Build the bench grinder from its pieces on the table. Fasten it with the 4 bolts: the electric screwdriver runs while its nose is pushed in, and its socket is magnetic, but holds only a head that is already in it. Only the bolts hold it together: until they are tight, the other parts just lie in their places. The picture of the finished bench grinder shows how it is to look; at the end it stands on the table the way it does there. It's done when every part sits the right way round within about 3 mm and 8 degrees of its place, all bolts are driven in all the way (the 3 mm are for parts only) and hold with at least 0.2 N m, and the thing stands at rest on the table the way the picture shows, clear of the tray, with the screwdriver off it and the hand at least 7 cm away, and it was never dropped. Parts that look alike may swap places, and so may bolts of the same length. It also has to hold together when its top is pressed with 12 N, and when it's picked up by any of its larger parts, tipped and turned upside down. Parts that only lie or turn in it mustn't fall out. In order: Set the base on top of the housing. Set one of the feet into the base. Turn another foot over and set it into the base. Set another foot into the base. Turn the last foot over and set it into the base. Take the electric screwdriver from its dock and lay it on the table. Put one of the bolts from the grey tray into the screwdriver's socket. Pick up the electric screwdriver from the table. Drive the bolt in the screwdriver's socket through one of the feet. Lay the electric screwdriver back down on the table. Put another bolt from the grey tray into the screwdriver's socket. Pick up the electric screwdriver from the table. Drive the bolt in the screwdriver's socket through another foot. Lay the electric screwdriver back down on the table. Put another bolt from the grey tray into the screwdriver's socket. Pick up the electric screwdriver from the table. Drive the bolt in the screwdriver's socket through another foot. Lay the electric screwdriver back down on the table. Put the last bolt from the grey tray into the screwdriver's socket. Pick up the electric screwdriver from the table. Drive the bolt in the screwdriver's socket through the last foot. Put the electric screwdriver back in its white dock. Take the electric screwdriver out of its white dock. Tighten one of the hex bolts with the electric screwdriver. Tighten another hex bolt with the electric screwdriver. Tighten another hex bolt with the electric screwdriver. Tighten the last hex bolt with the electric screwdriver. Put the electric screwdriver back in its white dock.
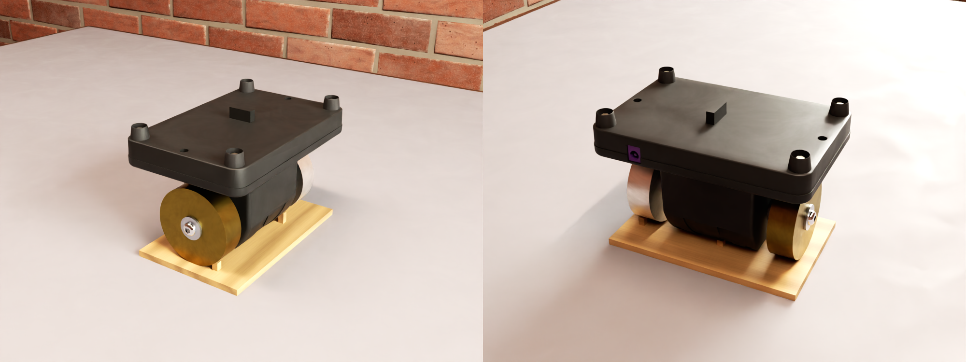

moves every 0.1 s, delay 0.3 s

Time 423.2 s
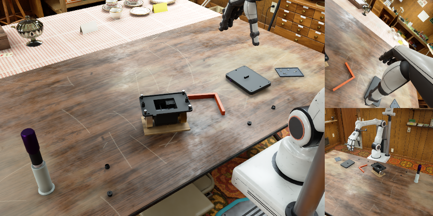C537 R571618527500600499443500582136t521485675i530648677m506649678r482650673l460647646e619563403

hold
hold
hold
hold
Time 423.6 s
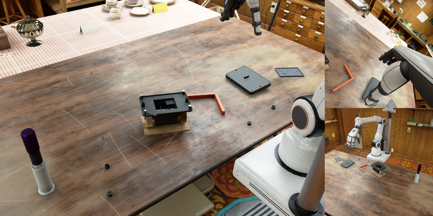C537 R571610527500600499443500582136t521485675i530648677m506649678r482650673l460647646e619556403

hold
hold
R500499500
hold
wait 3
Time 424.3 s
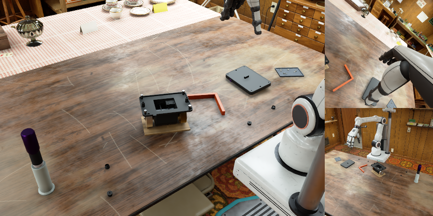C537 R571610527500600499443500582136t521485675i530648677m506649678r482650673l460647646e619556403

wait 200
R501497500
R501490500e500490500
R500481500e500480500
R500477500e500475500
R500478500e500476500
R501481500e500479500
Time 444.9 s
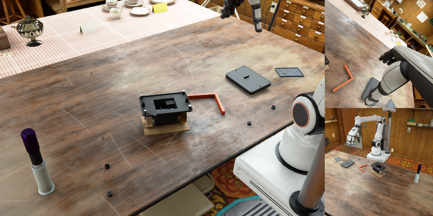C537 R571605527499600499443500582136t521485675i530648677m506649678r482650673l460647646e619552403

R501489500
hold
R500499500
hold
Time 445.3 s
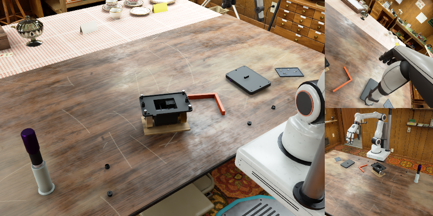C537 R571597527500600499443500582136t521485675i530648677m506649678r482650673l460647646e619544403

hold
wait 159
R500501501501500499500t500502501i500499500m500499500r500498500l500499501
R499502504503500497500t500508502i500496501m500498500
R499505508505500495500t500517504i500491503m500494501
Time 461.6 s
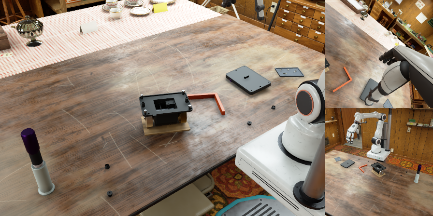C537 R571597527500600499443500582136t521485675i530648677m506649678r482650673l460647646e619544403

R498507512508500493500t500498500i500501500m500499500
R498510515511500491500i500503499
R498512518514499490500
R498513520516498489500
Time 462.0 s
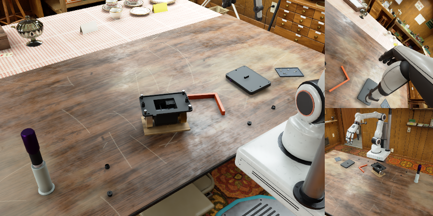C537 R571598529504600503443500582130t521493678i530644678m506646678r482648673l460646647e620544404

R498513521516497490500
R498515523517495491500
R499516524517494492500
R499515523517493493500
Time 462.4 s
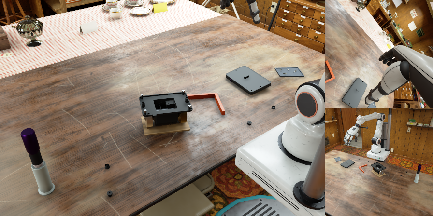C537 R571604539521595525441492581136t521486676i530647677m506647678r482648673l460646647e624544405

R501514521516492494500
R503512517515490495500
R506508513513488497500
R508505510512488498500
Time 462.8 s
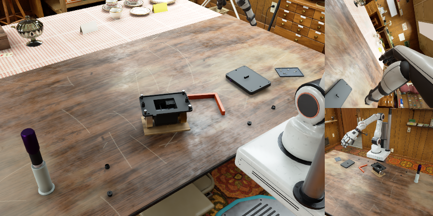C537 R571609550528584545434483573136t521486676i530647677m506647678r482648673l460646647e624543407

R510502509512488498500
R511501507510488498500
R511501507508488498500
R511502508505488498500
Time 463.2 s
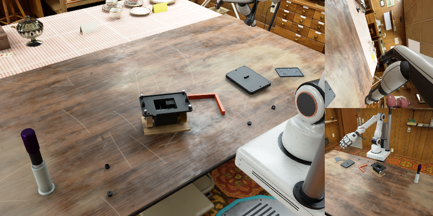C537 R573612557524572566422473557136t521486676i530647677m506647678r482648673l460646647e622543406

R510501509503487498500
R510502508500486497500
R511505507497486496500
R511511505493487496500
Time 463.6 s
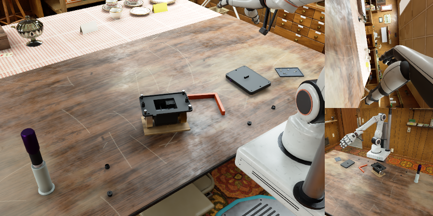C537 R577612561512561578412470538136t521486676i530647677m506647678r482648673l460646647e617543406

R511517502490487495500
R511524499487488495500
R510529497486490495500
R509532496486490495500
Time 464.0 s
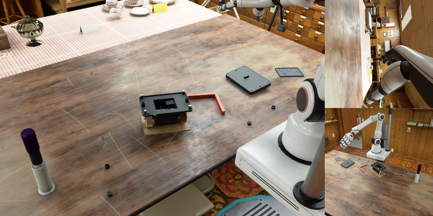C537 R580614564498564577405475518136t521486676i530647677m506647678r482648673l460646647e612540415

R509531496485490495500
R509529496485490495500
R508527496486490494500
R507527496487490494500
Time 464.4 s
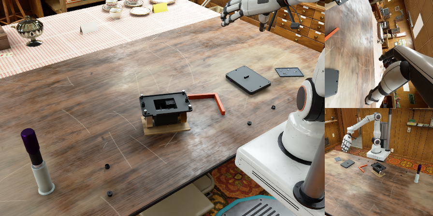C537 R584628561490578562401485504136t521486676i530647677m506647678r482648673l460646647e612539430

R506527497487490493500
R506526497487489493500
R506524496487489493500
R505523496488490492500
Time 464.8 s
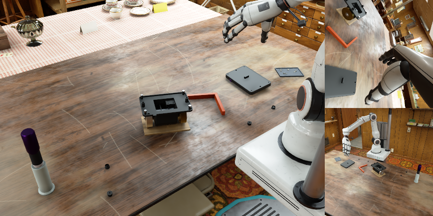C537 R588641558489590542401493490136t521486676i530647677m506647678r482648673l460646647e615541446

R503523496488490491500
R503523496489490491500
R504523496490489491500
R504525496491490491500
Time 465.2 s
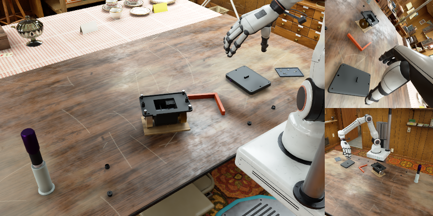C537 R590653555494598521404500473136t521486676i530647677m506647678r482648673l460646647e616545462

R504526497492493493500
R503525499495495495500
R502523500498497497500
R502519500
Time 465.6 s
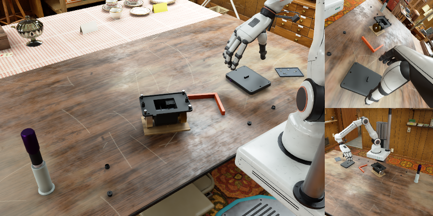C537 R593666553507600504411508456136t521486676i530647677m506647678r482648673l460646647e614553479

R502512500500500500500
R501506499
hold
hold
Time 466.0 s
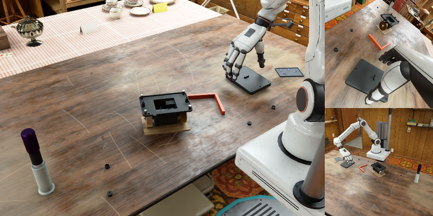C537 R594676553511599500413509452136t521486676i530647677m506647678r482648673l460646647e613557484

hold
hold
hold
hold
hold
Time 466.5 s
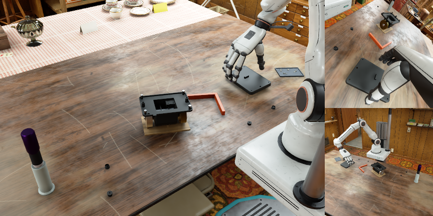C537 R594677553510599500413509452136t521486676i530647677m506647678r482648673l460646647e613557484

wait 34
R501501499
R502504499
R502508499500499499500
R502511499
R502512499
R502510499
R501507499
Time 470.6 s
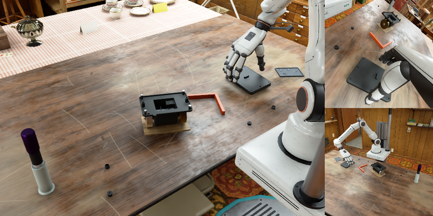C537 R595679553511599500413509452136t521486676i530647677m506647678r482648673l460646647e613558485

R501504499
R501502499
hold
hold
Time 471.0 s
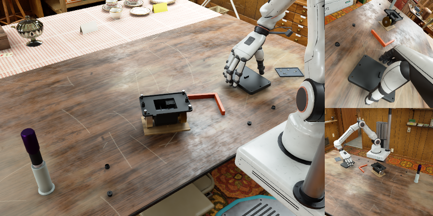C537 R595684553511599500413510452136t521486676i530647677m506647678r482648673l460646647e614560487

Rt500503501i500499501m500499500l500501499
Rt500508501i500491501m500494500r500494500l500497502
Rt500513501i500486501m500488500r500488500l500493504
Rt500511500m500488500r500488500
Rt500509499i500491499m500488500r500488500l501494503
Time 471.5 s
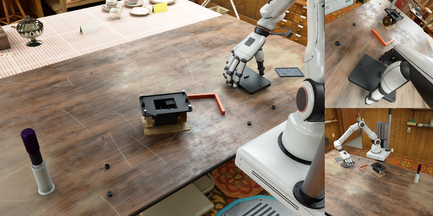C537 R596684553511599500413510452136t521488676i530646678m506647678r482647673l460646646e614560488

Rt500499500i500501500m500501500r500495500l501493503
Rt500506501i500499500m500501500r500499500
Rt500515502i500496501m500501500r500499500
Rt500518502i500492501m500496500r500497500
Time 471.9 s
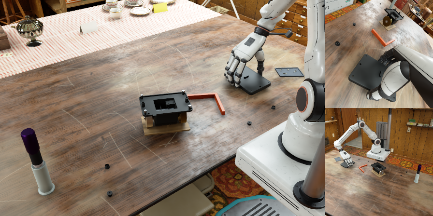C537 R596684553511599500413510452114t522498676i530633678m506634678r482634673l460638650e614560488

hold
Rt500517501i500489501m500494500l500498501
R500497499
R500495499
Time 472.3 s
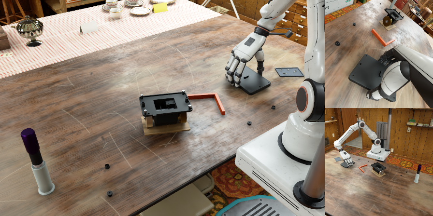C537 R596684553511599500413510452113t522500677i530634678m506634678r482634672l461633653e614560488

R500493499t499517501
R500493499i500490501r500496501
R501493499
R501493499
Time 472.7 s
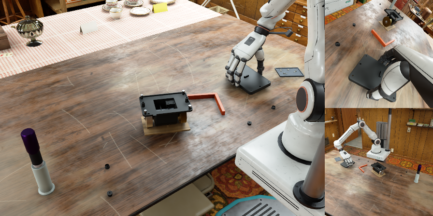C537 R596683553511599500413510452112t522500677i530633678m506634678r482633672l461631654e614559487

R500495499r501497500
R500497499
hold
Rr500497500
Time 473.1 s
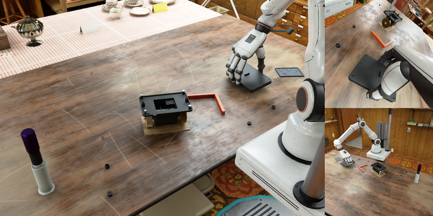C537 R596681552511599500413510452112t522500677i530633678m506634678r482633673l461631654e614558486

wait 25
Ri499490501
hold
hold
Ri500490501r500496500
hold
hold
Rt499517501
hold
hold
hold
hold
hold
hold
hold
hold
hold
hold
hold
Rt498517501
hold
hold
Rt499517501
hold
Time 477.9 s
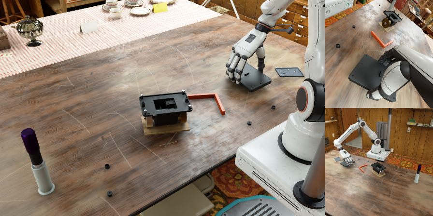C537 R596680552511599500413510452112t522500677i530633678m505634678r482633672l461631654e614558486

hold
hold
hold
hold
Rt500517501
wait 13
R500496499
R500491499
R499485499
R497481498500499500500
R491478495499497501500
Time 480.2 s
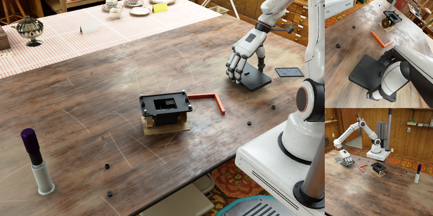C537 R596679552511599500413510452112t521500677i530633678m505634678r482633672l461631654e614558485

R483477492498495501500
R474480488497493500500
R467483485497491501500
R461486481497489501500
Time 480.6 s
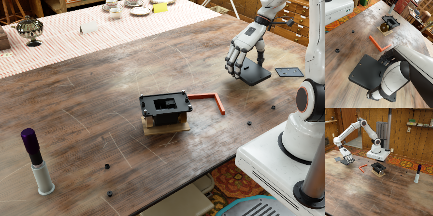C537 R593671551510599500415509449112t522499677i530633678m505634678r482633672l461631654e613556482

R459488479496488501500
R458489477496487501500
R459490476497487501500
R458491474496487501500
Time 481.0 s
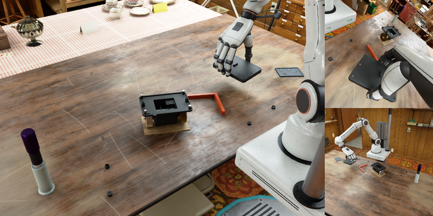C537 R575664543510599497425505434112t521499677i530633678m505633678r482633672l461631654e605554479

R459491473496486501500
R461491472496486501500
R461491471496486501500
R463492471497486501500
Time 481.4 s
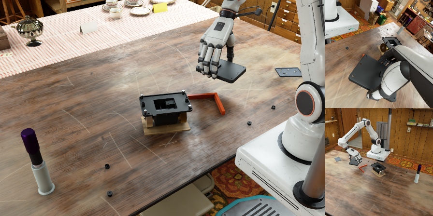C537 R558660533511599494438502421112t521499677i530633678m505633678r482633672l461631654e599553477

R462492470497486500500
R463491468497486500500
R464492467497485501500
R466491467497485501500
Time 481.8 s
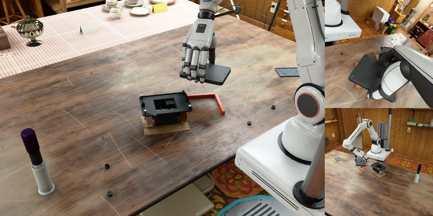C537 R541657521512599493457499410112t521499677i530633678m505633678r482633672l461631654e590554474

R467490466498485500500t500516501
R468490465498485500500
R469490465498485501500m500496500
R469491465499485501500r500496501
